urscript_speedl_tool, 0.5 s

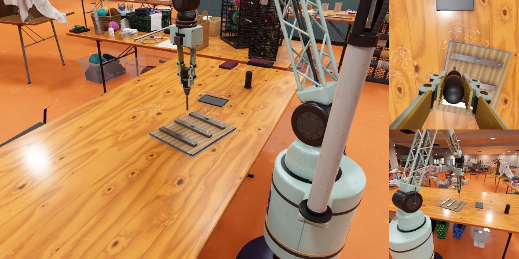R -31 513 1342, 0 100 1, 78 1 -62, 35. Base. Camera 728, 0 50 87, 100 -1 0

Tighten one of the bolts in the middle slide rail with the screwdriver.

speedl(in_tool([-0.101, -0.005, 0.010, 0.00, 0.00, 0.00]), a=5)
rq_move(255)
set_base([0.000, 0.000, 0.000])
